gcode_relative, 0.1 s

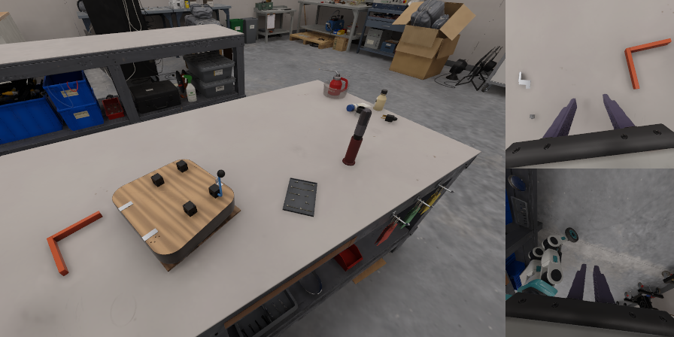R 111 -660 213, -36 34 -87, -68 -73 0, 18. L 274 555 93, 14 26 -96, 71 -70 -8, 64. Base. Camera 154 3 556, 76 2 -65, 3 -100 0

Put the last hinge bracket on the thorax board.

T2 G91 G1 X-17.1 Y12.4 Z-3.0 A-3.2 B-1.4 C7.4 S64.4
